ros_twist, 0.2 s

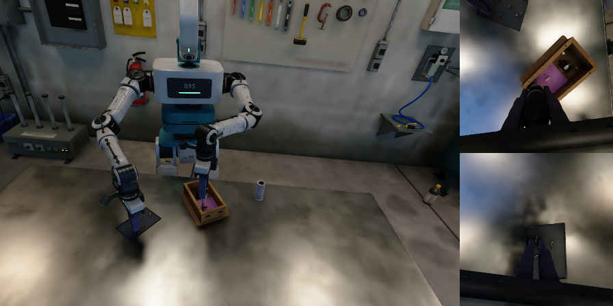R 603 -236 30, 0 0 -100, -87 -48 0, 9. L 569 30 159, 1 0 -100, -95 32 -1, 34. Base. Camera 1312 -71 855, -80 20 -56, 19 98 9

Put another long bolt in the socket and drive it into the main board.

right_twist: {linear: {x: 0.000, y: 0.000, z: 0.000}, angular: {x: 0.00, y: 0.00, z: 0.00}}
right_gripper: {position: 0.010}
left_twist: {linear: {x: 0.000, y: 0.000, z: 0.000}, angular: {x: 0.00, y: 0.00, z: 0.00}}
left_gripper: {position: 0.024}
cmd_vel: {linear: {x: 0.000, y: 0.000}, angular: {z: 0.00}}
